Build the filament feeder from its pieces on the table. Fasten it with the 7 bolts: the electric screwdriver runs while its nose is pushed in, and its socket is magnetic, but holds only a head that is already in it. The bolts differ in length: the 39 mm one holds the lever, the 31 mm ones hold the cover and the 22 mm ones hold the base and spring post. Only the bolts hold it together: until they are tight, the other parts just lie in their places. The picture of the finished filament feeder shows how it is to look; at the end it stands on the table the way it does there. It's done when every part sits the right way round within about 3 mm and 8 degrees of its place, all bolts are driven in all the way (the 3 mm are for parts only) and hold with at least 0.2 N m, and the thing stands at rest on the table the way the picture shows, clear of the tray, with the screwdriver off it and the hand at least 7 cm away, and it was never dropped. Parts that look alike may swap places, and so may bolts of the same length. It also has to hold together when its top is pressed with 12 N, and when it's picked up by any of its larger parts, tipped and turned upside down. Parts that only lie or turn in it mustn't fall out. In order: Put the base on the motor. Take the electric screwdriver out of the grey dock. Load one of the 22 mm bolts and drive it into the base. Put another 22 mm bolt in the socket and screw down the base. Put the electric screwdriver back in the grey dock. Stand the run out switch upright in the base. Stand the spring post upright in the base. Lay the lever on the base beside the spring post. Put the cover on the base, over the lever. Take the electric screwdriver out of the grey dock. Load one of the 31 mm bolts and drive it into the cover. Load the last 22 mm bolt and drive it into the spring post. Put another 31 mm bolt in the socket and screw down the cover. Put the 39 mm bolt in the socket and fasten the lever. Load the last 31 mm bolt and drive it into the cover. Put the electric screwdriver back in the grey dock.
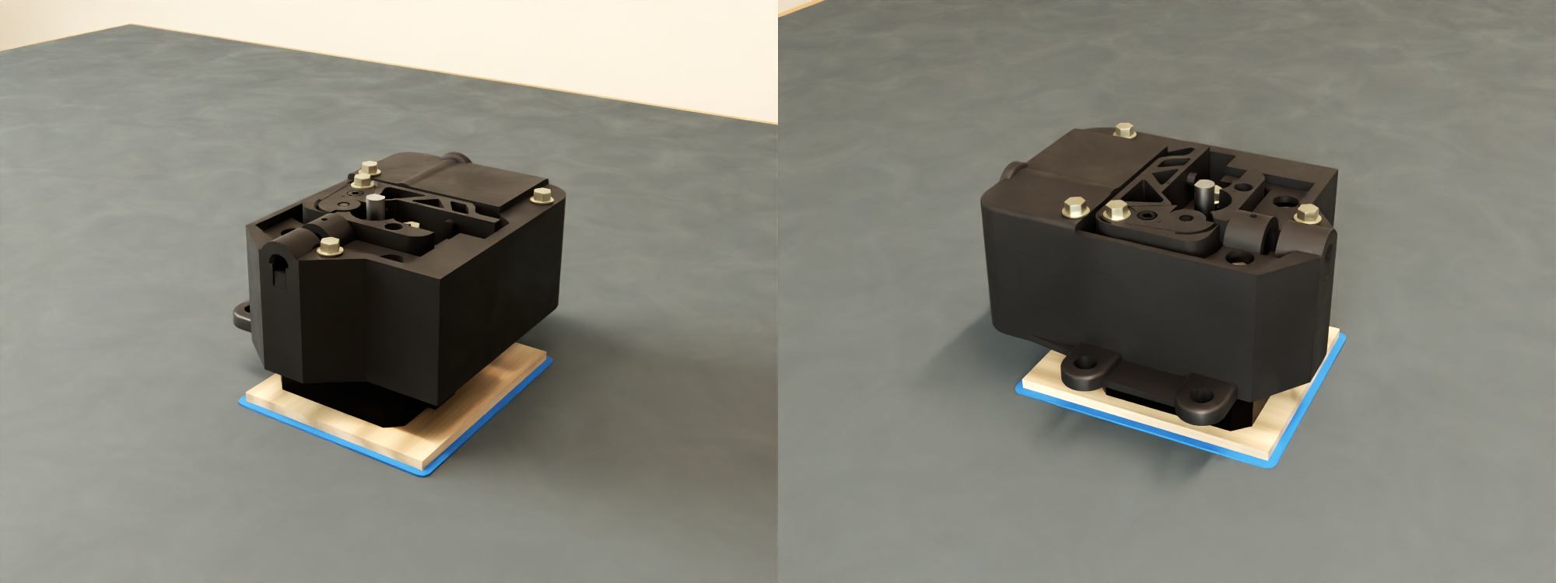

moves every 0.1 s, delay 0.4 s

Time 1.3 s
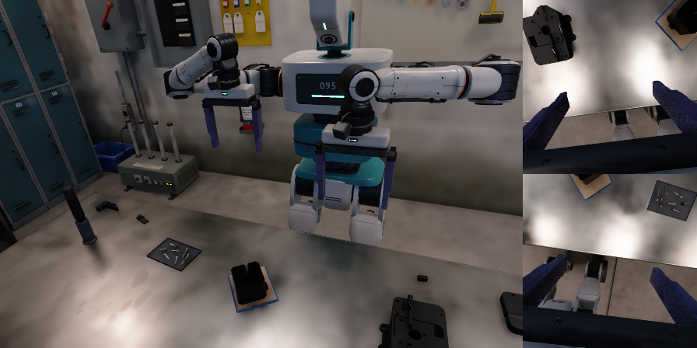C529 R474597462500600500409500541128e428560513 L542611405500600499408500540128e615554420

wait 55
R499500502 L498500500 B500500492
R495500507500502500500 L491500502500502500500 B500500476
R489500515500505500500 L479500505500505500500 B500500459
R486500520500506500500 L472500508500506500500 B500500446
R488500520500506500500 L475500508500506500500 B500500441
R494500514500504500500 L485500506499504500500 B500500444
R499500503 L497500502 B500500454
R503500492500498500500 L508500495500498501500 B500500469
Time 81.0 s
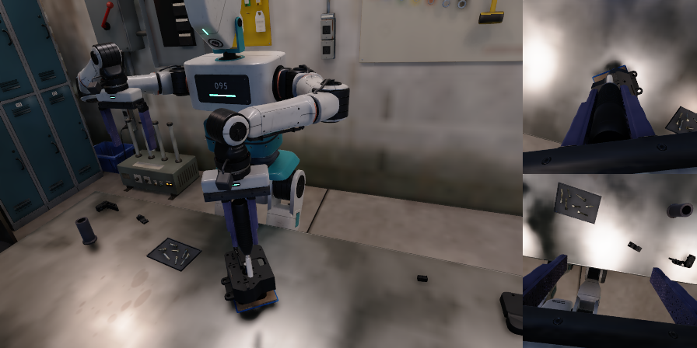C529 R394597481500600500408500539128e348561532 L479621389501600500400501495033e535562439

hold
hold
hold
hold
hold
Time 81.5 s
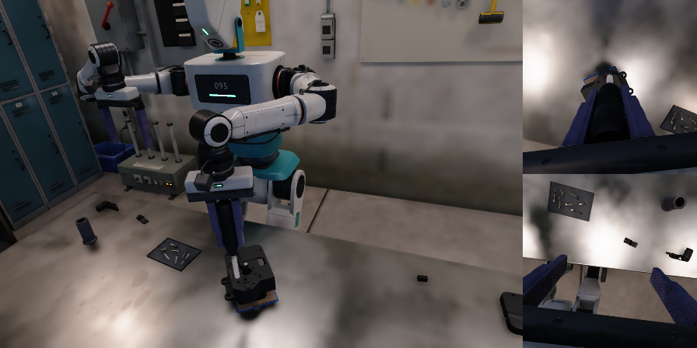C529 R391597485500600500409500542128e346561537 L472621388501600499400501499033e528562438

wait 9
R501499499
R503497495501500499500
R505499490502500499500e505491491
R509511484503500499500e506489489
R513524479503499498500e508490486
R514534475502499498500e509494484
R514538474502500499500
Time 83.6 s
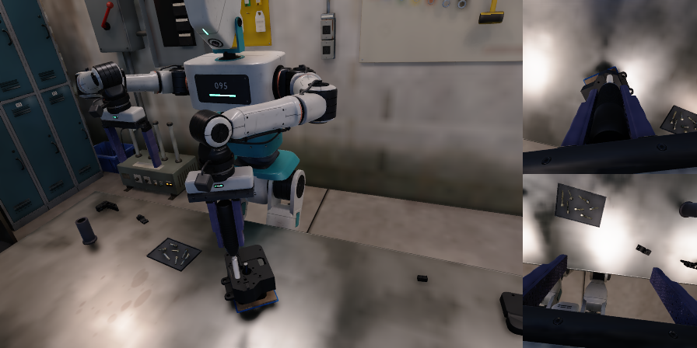C529 R397608474503600506409500542128e352558526 L472621388501600499400501499033e528562438

R512544477501500499500e517518480
R512543479
R512543481500499499500
R511544482501499499500
R510544483501500499500
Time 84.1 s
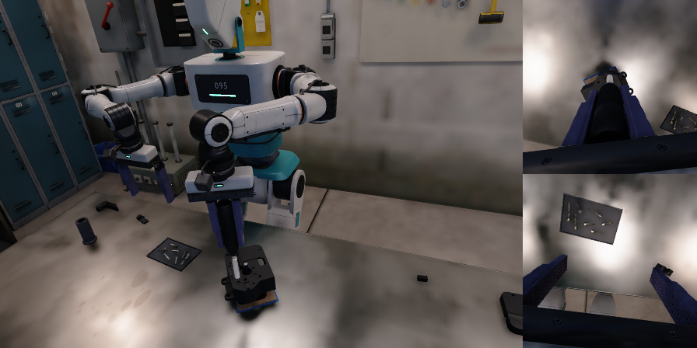C529 R406633459504599511409500542128e360569514 L472621388501600499400501499033e528562438

R508541486501500499500
R506534490501500499500
R504524494501500499500
R502514497
hold
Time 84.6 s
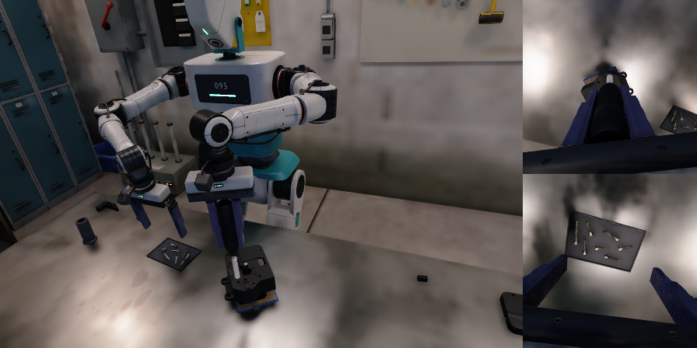C529 R412658449506599514409500541128e372581504 L472621388501600499400501499033e528562438

R500501500
hold
hold
hold
hold
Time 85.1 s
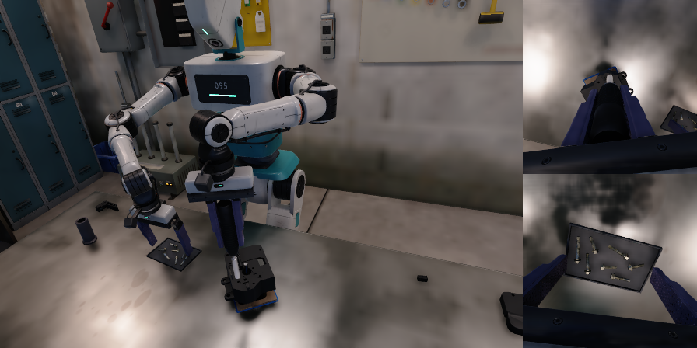C529 R414669446507598516409500541128e378587502 L472621388501600499400501499033e528562438

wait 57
R500499500500501500500
R500498501500504500500
R499495501500509501500
R498491501499515501500
R496488502499520501500
R494486504499524501500
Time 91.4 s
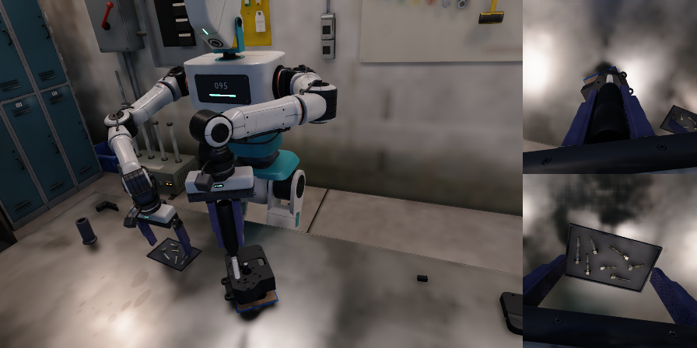C529 R414669446507598516409500541128e378587502 L472621388501600499400501499033e528562438

R491485505499527502500
R489486506499527502500
R489489507499527501500
R488492507500527501500
R488495506500527502500
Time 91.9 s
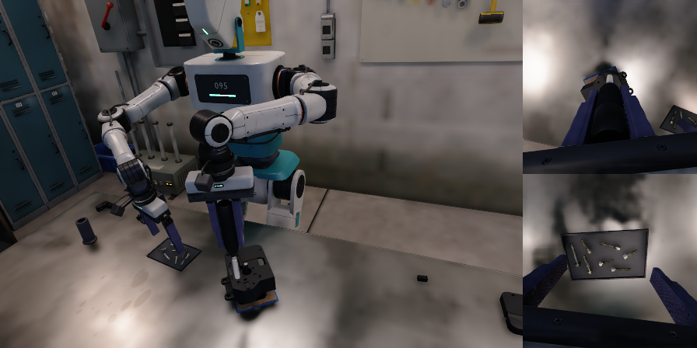C529 R412663447510599511430499572128e372584505 L472621388501600499400501499033e528562438

R490499505499528502500
R492503504499526501500
R494506503500523501500
R497506501500518501500
R498504501500512501500
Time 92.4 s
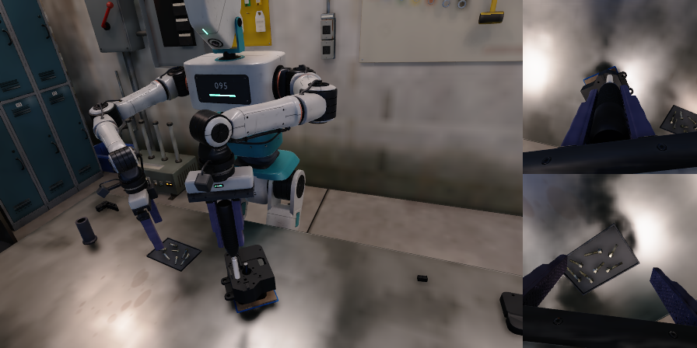C529 R406658450510599503476499597128e363581512 L472621388501600499400501499033e528562438

R499502501500506501460
R500501500500502500460
R500501500500500500460
R500500500500500500460
R500500500500500500460
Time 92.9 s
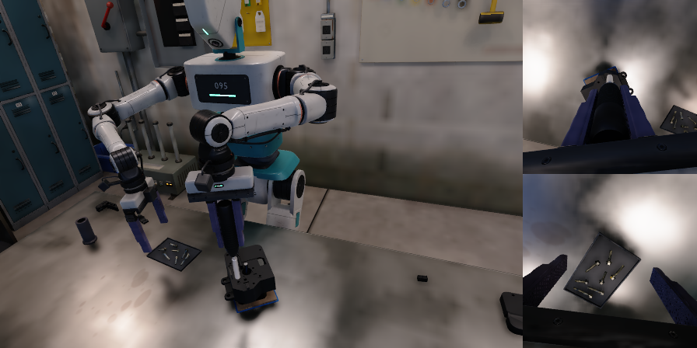C529 R403661451509600499511500599128e359582516 L472621388501600499400501499033e528562438

R500499500500500500460
R500500500500500500460
R500500500499500500471
hold
hold
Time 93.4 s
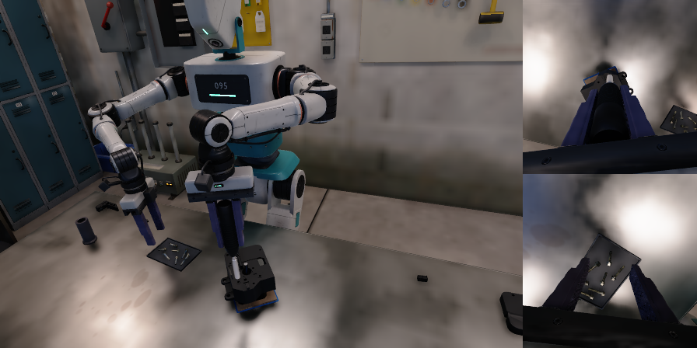C529 R403661450509600499512500599052e359583516 L472621388501600499400501499033e528562438

hold
hold
hold
hold
hold
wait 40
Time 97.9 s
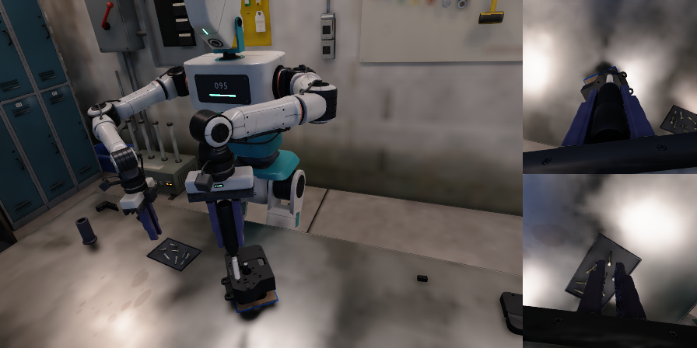C529 R403661450509600498512501599015e359583516 L472621388501600499400501499033e528562438

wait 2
R500501501500499500500
R500505501500498500500
R500512500501497500500
R501521500501496500500
R501526500500495500500
R500523500
R499517500
R500511500
R500507500
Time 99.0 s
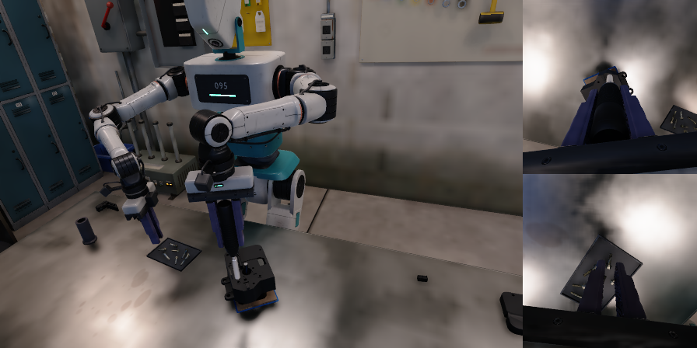C529 R403665450509600500508500600015e361585516 L472621388501600499400501499033e528562438

hold
hold
R500500500500500500497
hold
hold
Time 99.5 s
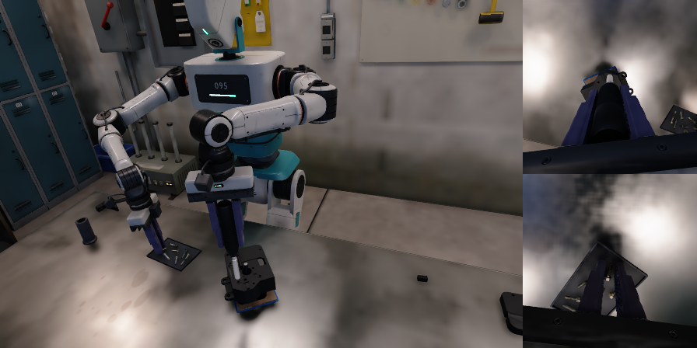C529 R403675450509600500505500600015e362589515 L472621388501600499400501499033e528562438

R500500501500500500497
hold
R500500500500500500497
hold
hold
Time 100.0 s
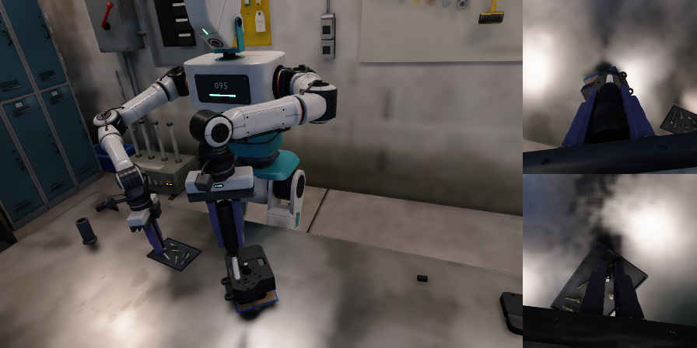C529 R403676450509600500505500600008e362589515 L472621388501600499400501499033e528562438

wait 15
R500499500
R500495501
R500488501499500499500
R502481499498501495500
R506477497497502489500
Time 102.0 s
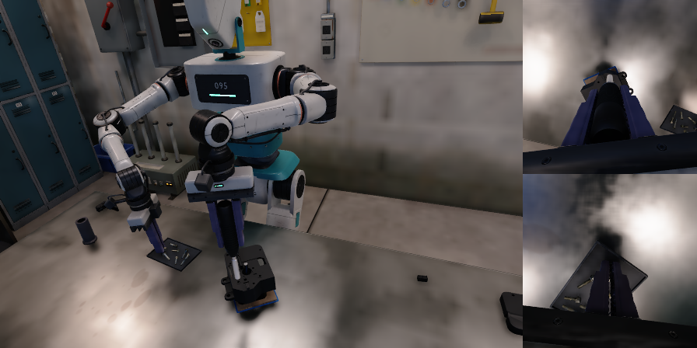C529 R403676451509600500505500600004e362589515 L472621388501600499400501499033e528562438

R510477496496503482500
R515477494494504477500 L499498501
R521478491493505475500 L498494503
R527479488493506474500 L497487507
R531481486493506474500 L494480514
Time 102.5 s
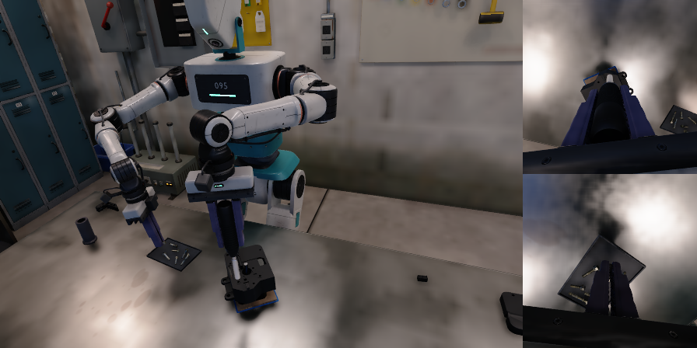C529 R404668450517598497507502600004e359587518 L472621388501600499400501499033e528562438

R534482485493505475500e503519509 L491476523
R537484484493505475500 L486476533
R539485483493506474500 L483479539
R540487483493506474500 L482485542
R539488482492505474500 L482491544
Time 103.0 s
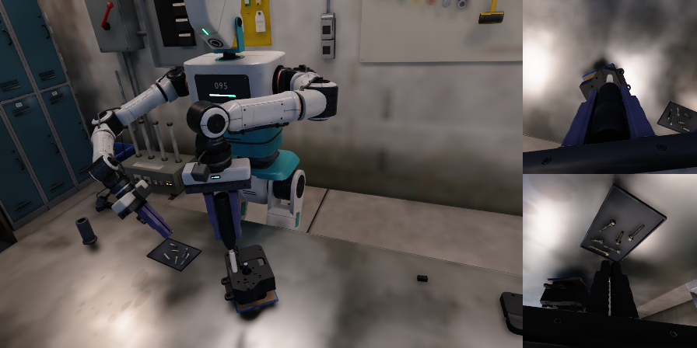C529 R417656445559579483518507598004e354595528 L471616392501600499400501499033e528560439

R538490482492505475500 L482498544
R534493484493506476500 L482504541
R528495487494506478500 L485510535
R522497490495505482500 L489513527
R515499494497503488500 L494512517
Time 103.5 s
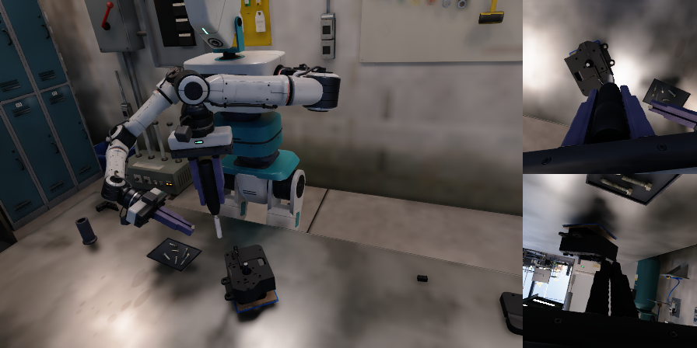C529 R438648436587539469531506595004e363611530 L461607412501600498400500499033e529555439

R508499497498501493500 L497508509
L499503504
L500500501
hold
hold
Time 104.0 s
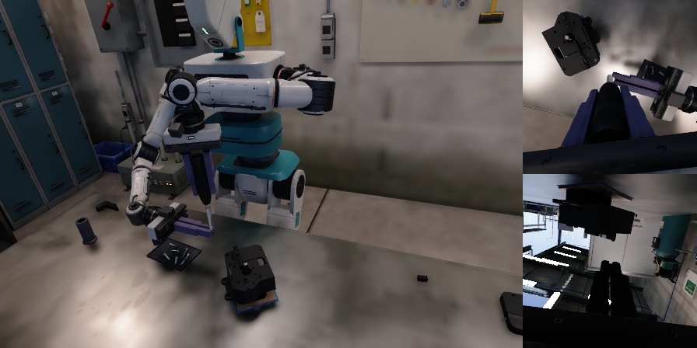C529 R453645430591503459541500591004e379627530 L453612429500600499400500499033e526557439

hold
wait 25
L500501501499500500500
L501503501
L502505501
L501506501
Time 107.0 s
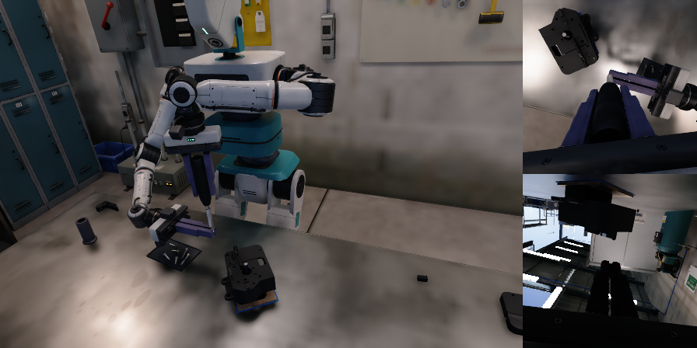C529 R453645430591500459541500591004e381627530 L453613430500600499400500499033e526558439

L500506501
L500506501
L500507501
L500507501
L501506501
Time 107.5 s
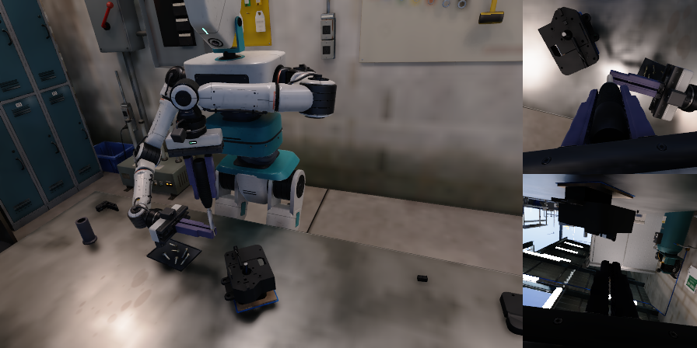C529 R453646430591501459541500591004e381628530 L453616430500600498400500499033e527559439

R501496500499500499509
R501496500
hold
L500503500
R500498500500500499500
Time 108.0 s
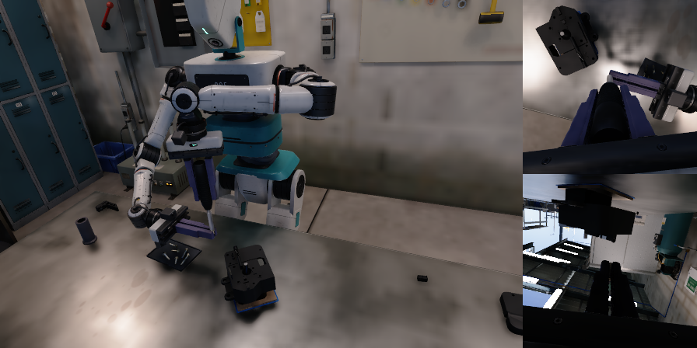C529 R453646430591502459541500591004e380627530 L453617431500600498400500499033e527560439

L500501500
L501499500
L501498500
hold
R500499501
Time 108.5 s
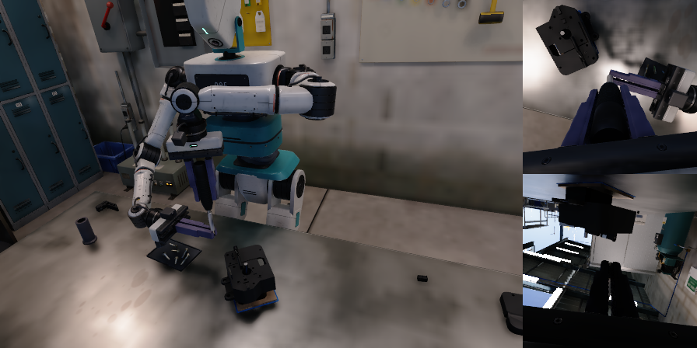C529 R453646430591501459541500591005e381628530 L453618431500600499400500499033e527560439

hold
hold
hold
hold
hold
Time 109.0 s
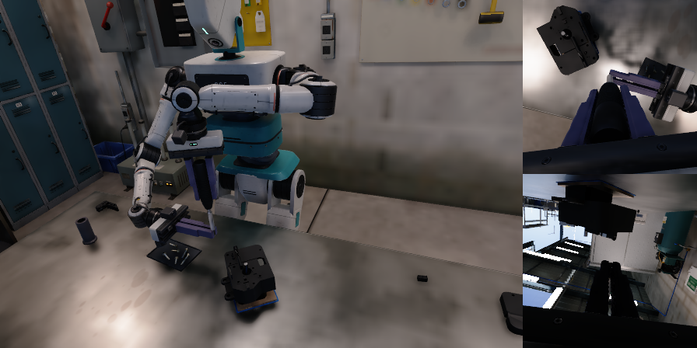C529 R453645430591501459541500591005e381628530 L453617431500600499400500499033e527559439

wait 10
R500500500500500499514
hold
hold
hold
hold
hold
hold
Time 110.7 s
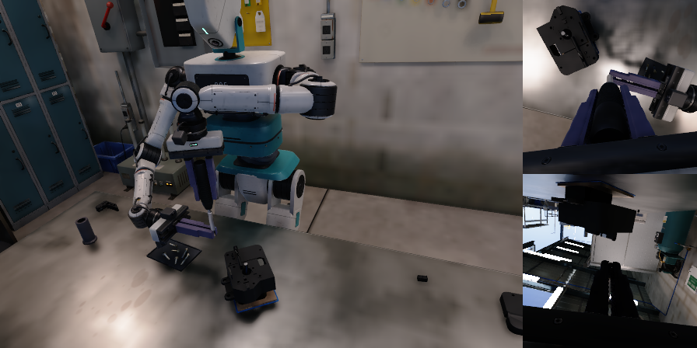C529 R453645430591500459541500591006e381628530 L453617431500600499400500499033e527560439

hold
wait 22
R499499501 L500498500
R495499503 L501495497
R489500505499499501500 L503490492
R483500508498497503500 L507485485
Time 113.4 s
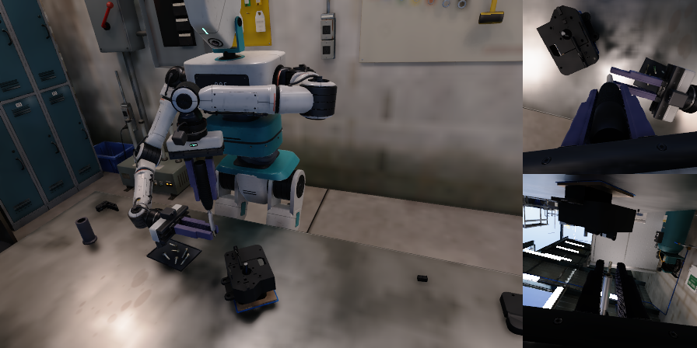C529 R453645430591500459541500591019e381628530 L453617431500600498400500499033e527560439

R479499510496495507500 L510482477
R481498509492490513500 L514485468
R485497508489486517500 L517492461500500500500
R486498506488485519500 L518500458
R485500505488484520500 L518507459
